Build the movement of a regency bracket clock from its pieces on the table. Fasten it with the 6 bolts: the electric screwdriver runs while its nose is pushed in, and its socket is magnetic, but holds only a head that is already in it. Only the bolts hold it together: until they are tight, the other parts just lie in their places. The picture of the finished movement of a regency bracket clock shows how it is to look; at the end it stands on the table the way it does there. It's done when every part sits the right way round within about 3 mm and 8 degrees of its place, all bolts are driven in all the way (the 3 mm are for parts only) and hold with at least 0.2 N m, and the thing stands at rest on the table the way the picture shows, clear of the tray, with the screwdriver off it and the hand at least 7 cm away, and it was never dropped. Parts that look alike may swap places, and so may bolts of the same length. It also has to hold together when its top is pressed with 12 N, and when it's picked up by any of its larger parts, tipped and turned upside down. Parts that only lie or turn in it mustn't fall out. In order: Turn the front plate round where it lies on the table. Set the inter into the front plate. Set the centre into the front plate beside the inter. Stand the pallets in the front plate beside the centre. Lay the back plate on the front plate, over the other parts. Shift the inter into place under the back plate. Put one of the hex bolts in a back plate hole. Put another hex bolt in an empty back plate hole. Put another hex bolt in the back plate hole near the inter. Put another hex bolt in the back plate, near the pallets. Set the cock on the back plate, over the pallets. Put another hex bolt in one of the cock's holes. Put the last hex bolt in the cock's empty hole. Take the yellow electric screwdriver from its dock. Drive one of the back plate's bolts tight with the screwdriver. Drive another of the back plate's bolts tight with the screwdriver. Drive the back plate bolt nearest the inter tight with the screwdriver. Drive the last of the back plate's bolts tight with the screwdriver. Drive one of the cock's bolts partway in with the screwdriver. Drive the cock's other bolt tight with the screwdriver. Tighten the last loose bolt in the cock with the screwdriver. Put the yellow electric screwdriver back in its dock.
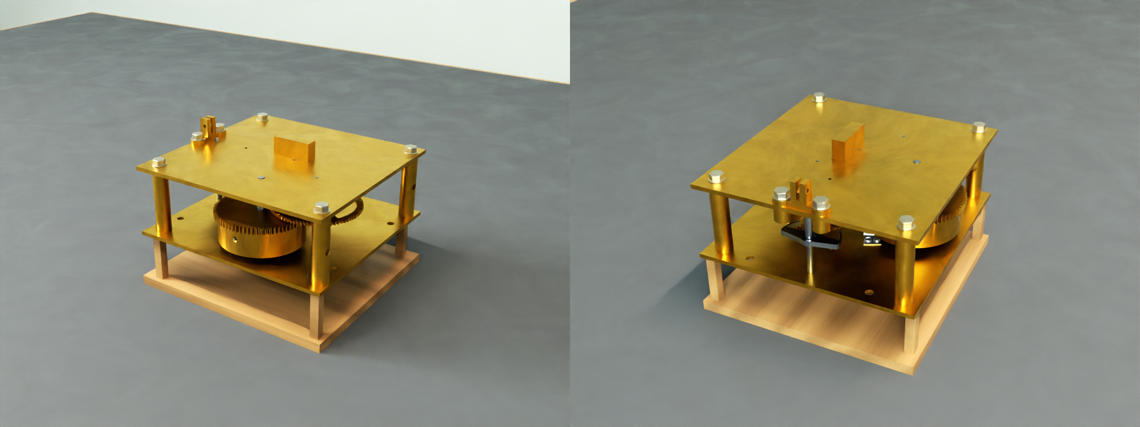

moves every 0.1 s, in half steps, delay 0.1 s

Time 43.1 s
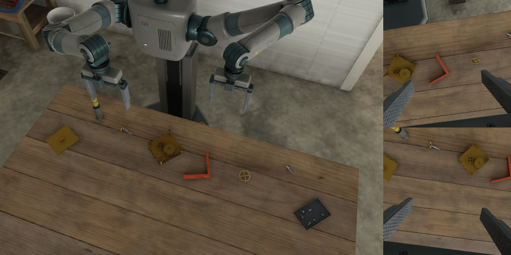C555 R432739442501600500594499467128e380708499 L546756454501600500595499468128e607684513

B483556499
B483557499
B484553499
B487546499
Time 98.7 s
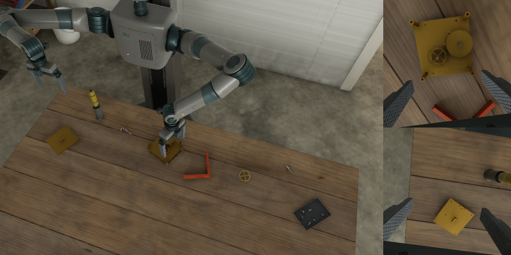C555 R337804515501600500595499468128e283750579 L486840455500600500563500578128e552722472

hold
R500498502
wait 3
R500490502e500486500 L500488502
R500474502e500470500 L500472502e500476498
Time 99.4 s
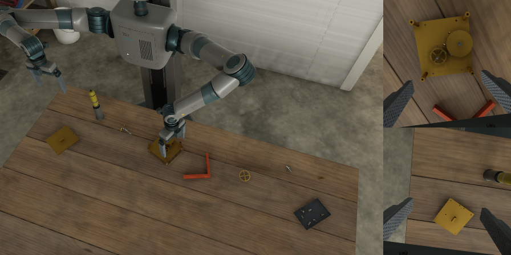C555 R337803515501600500595499468128e283750579 L486840455500600500563500578128e552722472

R502452502e500452500 L500452502e500456498
R502436502e500438498 L502438502e498440498
R502426502e500428498 L502428502e497430496
R500426502e500426498 L502426502e497428496
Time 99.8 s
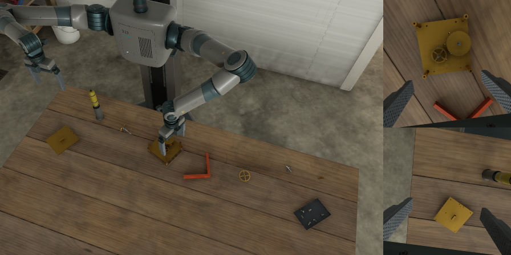C555 R337797515501600500595499468128e283744579 L486834455500600500563500578128e552716472

R500432502e499434496 L500432502e497434494
R500448502 L500448502e497450494
R502468502 L500468502
hold
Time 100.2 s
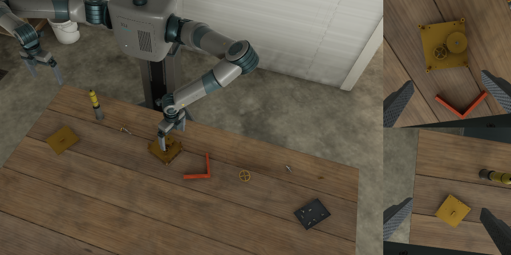C555 R337786515501600500595499468128e284733579 L486823455500600500563500578128e552705472

hold
hold
hold
R500496502
hold
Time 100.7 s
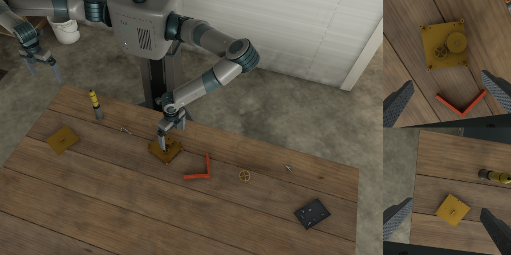C555 R338785515501600500595499468128e283731579 L486821455500600500563500578128e552704472

hold
hold
B498506500
B495517500
B492530500
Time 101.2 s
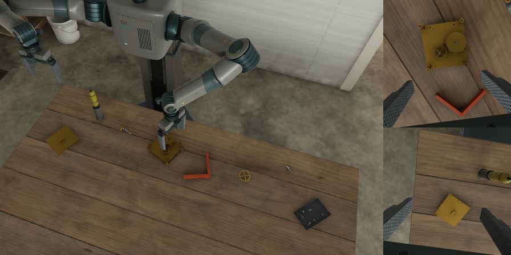C555 R338785515501600500595499468128e284731579 L487821455501600500563499578128e553704472

B488542501
B485552501
B483559501
B483563501
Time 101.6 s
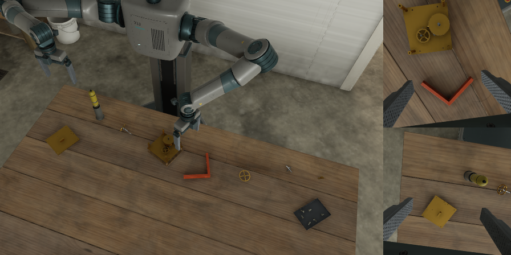C555 R358784513501600500595499468128e301731578 L507821455500600500562500578128e570704472

B482565501
B482564500
B483560500
B485554501
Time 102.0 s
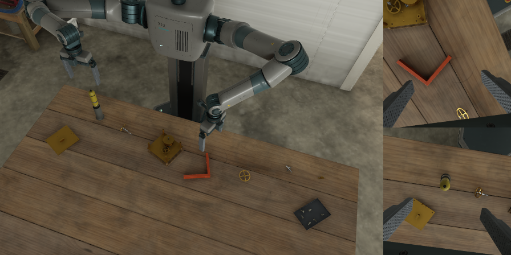C555 R385785512501600500595500468128e328731577 L534821453500600500562500578128e597704470

B487546501
B490536501
B493523500
B497511500
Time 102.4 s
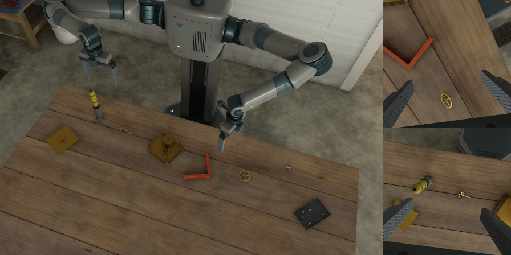C555 R405784511500600500595500469128e348731575 L554821452500600500562500578128e618704470

hold
hold
hold
hold
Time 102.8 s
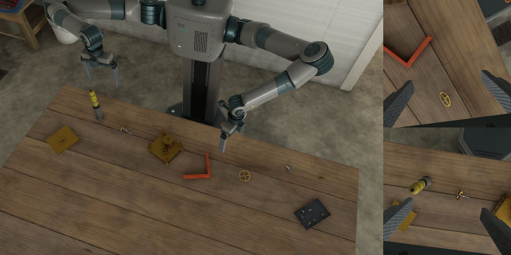C555 R405785511501600500595499469128e351731575 L554821452500600500562499578128e620704469

hold
hold
hold
hold
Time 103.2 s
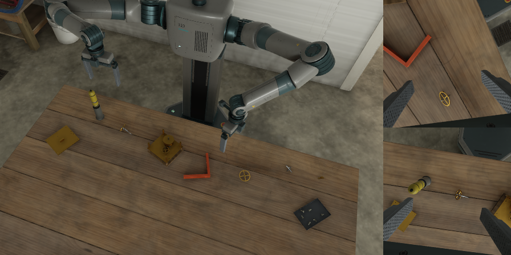C555 R406784511501600500595500469128e351731575 L555821453500600500562500578128e621704470

hold
hold
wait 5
L504498499
L508496498
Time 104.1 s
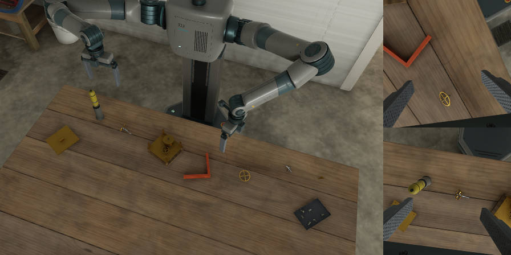C555 R405785511501600500595499469128e351731575 L554821453500600500562500578128e621704469

L513494493498498500500
L518492490
L524490487496496499500
L529488484496496499500e515490513
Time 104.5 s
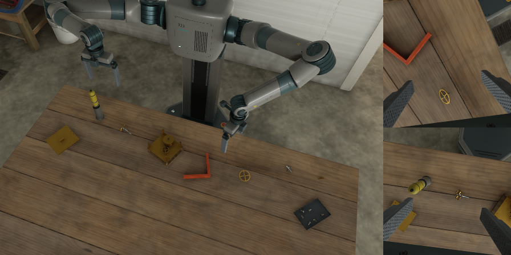C555 R405785511501600500595499469128e351731575 L556820451500600500562500579128e622704470

L535486481496494499500
L540482478496494501500e523486522
L548482476496492501500
L552480473494492501500
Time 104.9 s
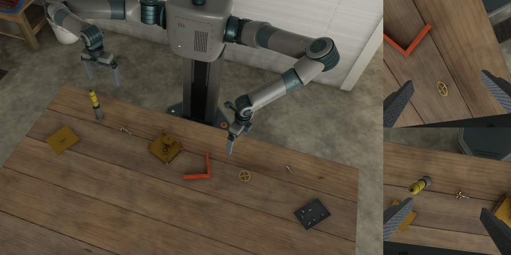C555 R405785511501600500595499469128e351731575 L562818448500600498559502581128e626702473

L558480474494490499500e535492534
L562478474494490499500
L566476475494490499500e538490539
L570476474494488501500e543494542
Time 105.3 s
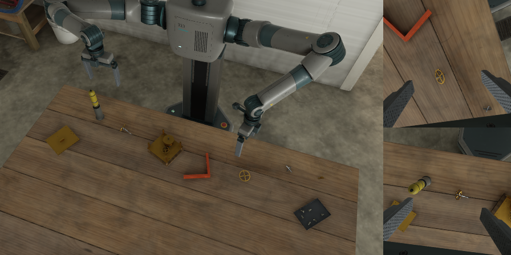C555 R405785511501600500595499469128e351731575 L571815444500600494555504583128e632701479

L575478475494488501500e546494546
L577480479494488503500e550502547
L580482482494488503500e551506551
L580484484495488505500e553510553
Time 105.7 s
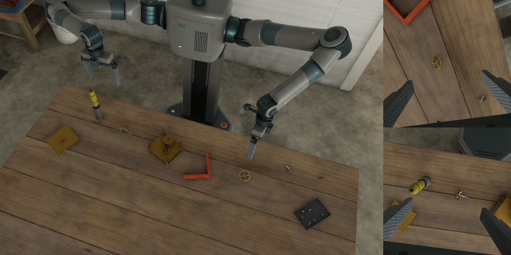C555 R405784511501600500595499469128e351731575 L582812439499600491549508587128e641701487

L579488488497488505500
L578492491497488507500e553522553
L576498493498490509500
L573502498498490509500e552534555
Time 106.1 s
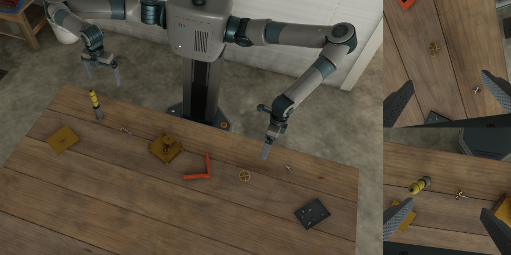C555 R405784511501600500595499469128e351731575 L595810437496599489543511589128e650703496

L567508501498492511500e549540553
L560514503498492513500
L552520504499494515500
L544526506499496515500
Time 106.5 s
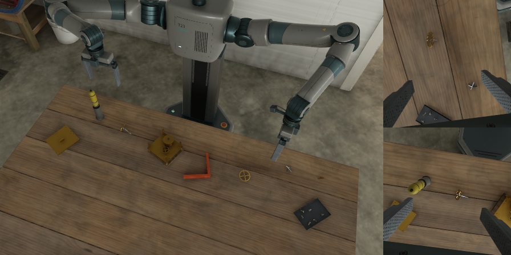C555 R406784511501600500595499469128e351731575 L605812437490599488538515591128e659710506

L536532507499498515500
L528536507499502515500e532570530
L522540506501506514500e530578527
L515544505500510512500e527586521
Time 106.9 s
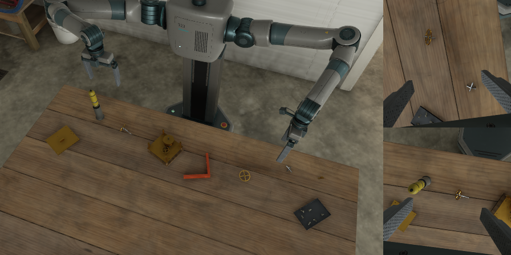C555 R406784511501600500595499469128e351731575 L611817437481597487536519591128e666720513

L511546502498516511500e521586514
L508548500498522509500e516586507
L506548497497528505500
L503548493496532501500e503584493
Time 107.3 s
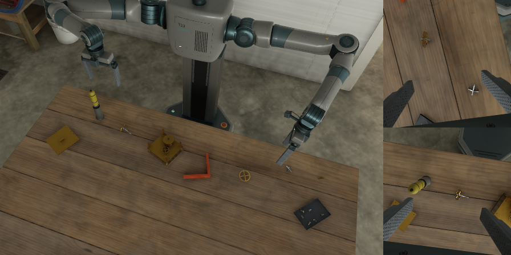C555 R406784511501600500595500469128e351731575 L613825437474596489543522588128e669732516

Re502502498 L500546492495538497500
L500544490493542495500
L497538486493546495500e489570478
Re500498498 L495538485493548493500e486564470
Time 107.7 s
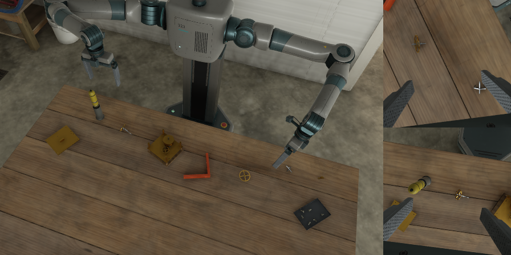C555 R406784511501600500595500469128e351731575 L614832435473596492560524576128e670745515

L490536482495552493500
L486534478494554491500e475556456
L482528473494558489500
L478524472494556489500e470538449
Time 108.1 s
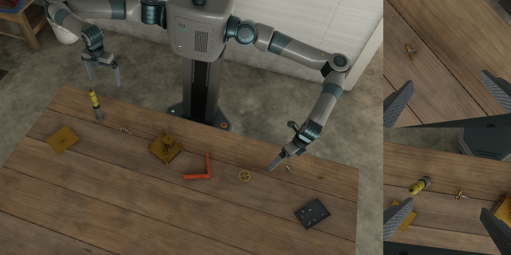C555 R406784511500600500595500469128e351731575 L613839432474597496580523556128e667755510

L478522472494556489500
L475514468494556489500e464524444
L475508466494556489500
L473504465494556489500e459512439
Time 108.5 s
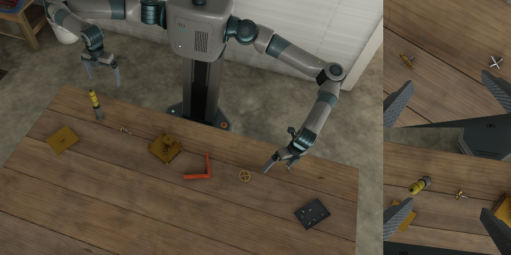C555 R406784511500600500595500469128e351731575 L609842427479598501594520527128e662760502

L469500467496556489500e457508439
L465496468498554490500e455502437
L460492471500552492500e453498436
L455494476503552493500e451496436
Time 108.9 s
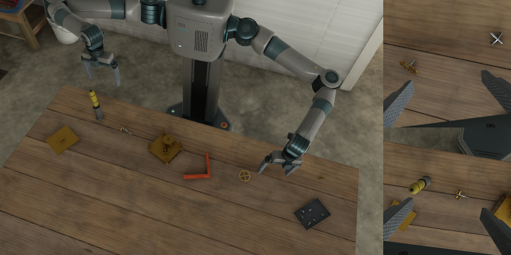C555 R406784511500600500595500469128e351730575 L604843421485599504599515497128e656762493

L449492481503550495500e451492436
L442490487506548497500e449486439
L440490494508546498500e447482439
L438488498510544500500e446478441
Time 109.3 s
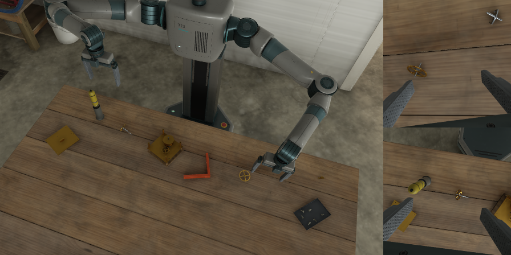C555 R406785511501600500595500469128e351731575 L596842418490599510595513470128e649761483

L437488502511542502500e444474444
L440484504511538502500e444472446
L442482505511536502500e445468450
L450482506511532502500e448468453
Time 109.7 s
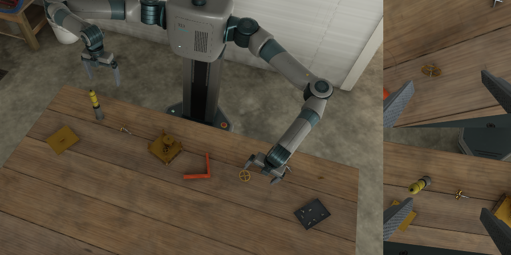C555 R405784511500600500595500469128e351731575 L586840418492598518585516450128e641757475

L456478507511530502500e449466457
L460478506511528502500e451466461
Re499498496 L466476505508526500500e454464464
L472478503508522500500e457466470
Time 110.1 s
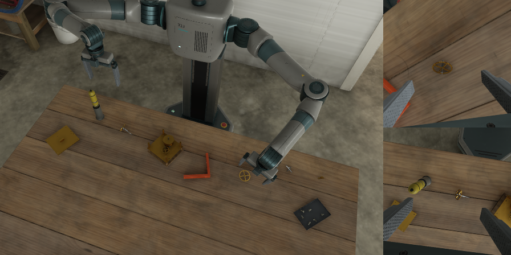C555 R405784511501600500595500469128e351731575 L578837418495597525575520438128e633751468

L476474503506520499500
L482478502506518499500e463470477
Re501498496 L484478501504516499500
L487478498504514499500e470470481
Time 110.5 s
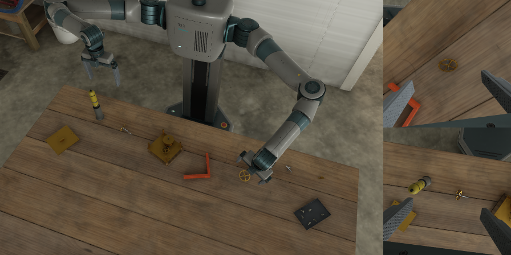C555 R405784511501600500595500469128e351731575 L574834418498596529568522430128e628746464

Re501506496 L490482500502512500500
L494482499502510500500e475472487
L496488501
L496486501502506500500
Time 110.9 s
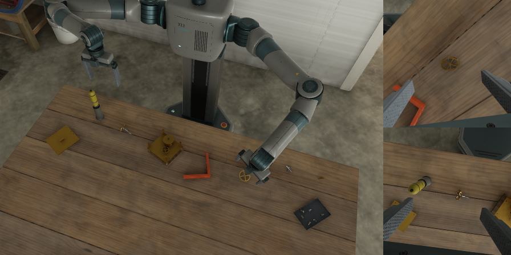C555 R405785511501600500595500469128e351731575 L573832418500595530563523426128e624743462

hold
hold
hold
hold
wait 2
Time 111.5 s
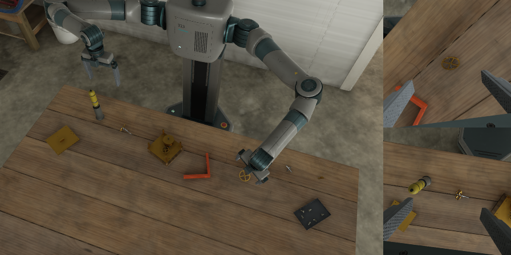C555 R405784511501600500595500469128e351731575 L572830418501595531562524425128e623740461

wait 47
L500500502500498500460
L499516504495492493460e491496494
Re499496496 L496536509489484484460
L491560514483472475460
L487578519478466470460
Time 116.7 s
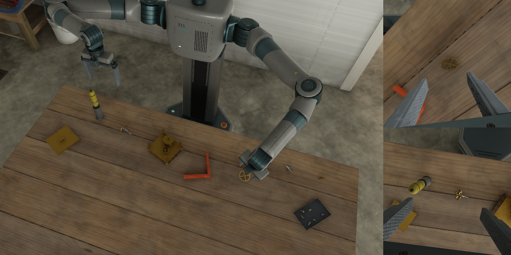C555 R405784511501600500595500469128e351730575 L572832418503596529565521427073e622740461

L489574516476466470469e471512485
Re501502496 L493564514479470476500
L500560512485480485500
L507560513490488492500
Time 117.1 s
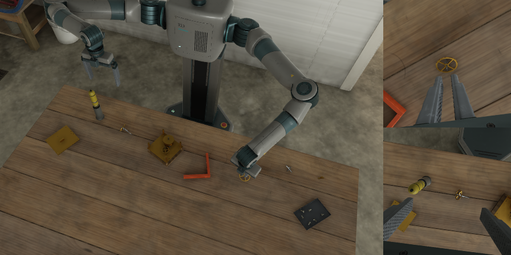C555 R405785511501600500595499469128e351732575 L570844420514597520579501439016e619742459

L511562514
L513554514
L508536509
hold
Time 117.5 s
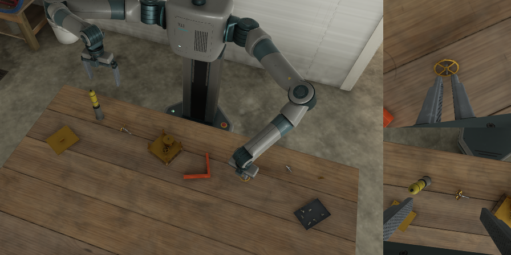C555 R405784511501600500595500469128e351731575 L572854422517597516582495443016e617745458

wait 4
L502498502
hold
hold
hold
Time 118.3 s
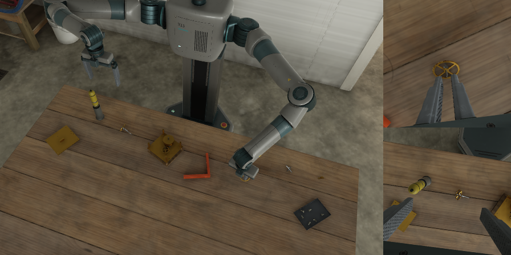C555 R405785511501600500595500469128e351731575 L572856423517597516582495443016e618746459

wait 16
L501500504
L503506504
L503512506
L505518505
L505520505
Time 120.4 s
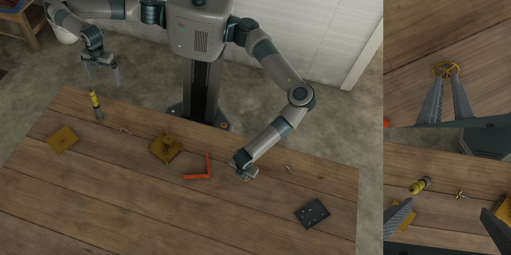C555 R405785511501600500595499469128e351731575 L572857423517597516582495443016e618747459

L505520507
L505520507500498500500
hold
hold
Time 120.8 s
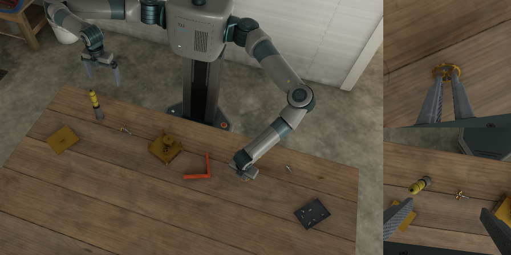C555 R405785511501600500595499469128e351731575 L573861424517597517582495443016e618749459

hold
hold
L500498502500500500484
hold
hold
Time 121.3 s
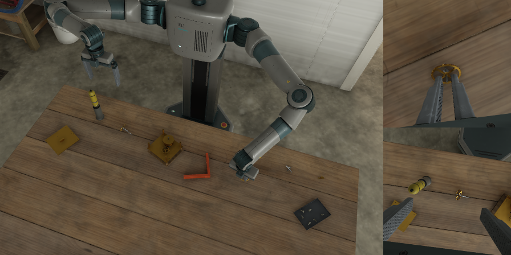C555 R405785511501600500595500469128e351731575 L573862424517597517583495444015e618749459

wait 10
L500494502
L500476502
L500452502
L501428504
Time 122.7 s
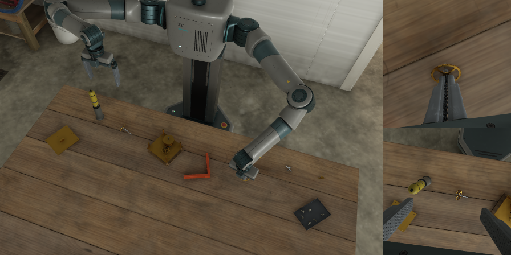C555 R405785511501600500595500469128e351731575 L573861424517597517582495444003e618749459

L501418506
L501424504
L503440504e507468505
L502462502
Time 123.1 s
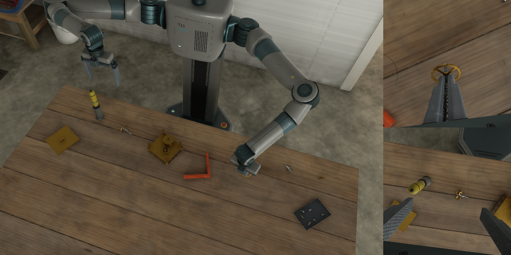C555 R405784511501600500595500469128e351731575 L573849424517597516582495444003e621744461

hold
hold
hold
hold
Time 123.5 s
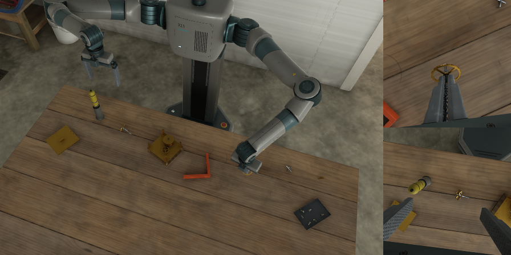C555 R405785511501600500595499469128e351731575 L573845424517597517582495444003e622741461

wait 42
L496496503500502502500
L478494512501508506500
L452490524502516510500
L420484538503526516500
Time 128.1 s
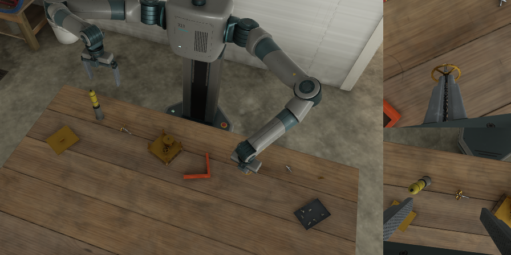C555 R405784511501600500595500469128e351731575 L572845425516597517581497442003e622741461

L395478547504534520500
L381474556504538522500e464494483
Re501498496 L377472561504538522500
L376472563502536522500
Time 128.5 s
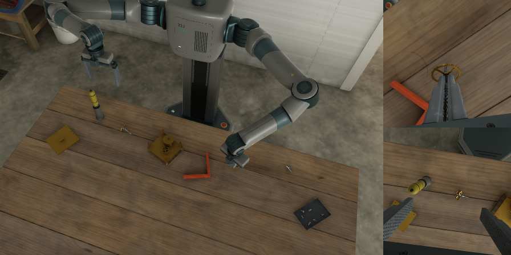C555 R405785511501600500595500469128e351731575 L556842432509598516569505428003e619740459

L375472561502536522500
L374474562502536522500
L374470562502536522500
L373466560500534522500
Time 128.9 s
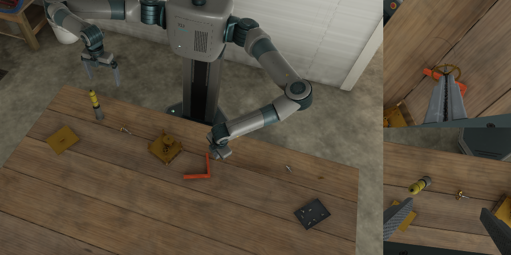C555 R405785511501600500595500469128e351731575 L536838441501599516553513416003e611739456

L374464562498534523500e435496478
L374464564498534523500
L374468565498536523500
L374470564496536523500e420500479
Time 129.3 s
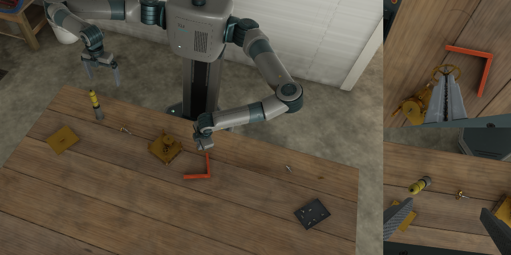C555 R405785511501600500595499469128e351731575 L515832451493598516534518408003e602738452

Re501498496 L374474562496538523500
L371476558494538524500e413504482
L370480556492540524500
L368484556491542526500
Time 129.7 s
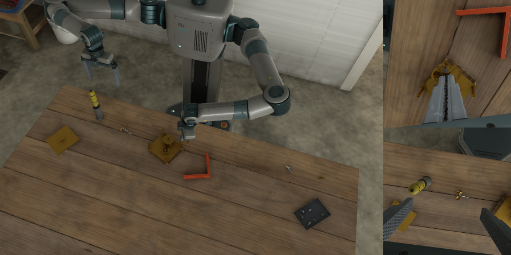C555 R405785511501600500595500469128e351730575 L494829460484597516512518402003e589739449

L373494558489546529500
L385506555487546529500e425530494
L401514548487542529500
L422522538490534522500
